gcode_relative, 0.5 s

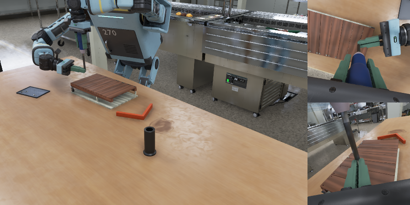R 478 9 119, -25 95 -16, 97 25 0, 2. L 475 18 251, 0 1 -100, -22 -98 -1, 34. Base. Camera 1590 935 619, -81 -38 -44, -42 91 0

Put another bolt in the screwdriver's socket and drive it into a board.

T1 G91 G1 X2.3 Y-6.1 Z0.2 A-0.1 B-0.1 C0.0 S12.5
T2 G91 G1 X-1.7 Y1.5 Z5.2 A0.0 B0.0 C0.0 S20.1
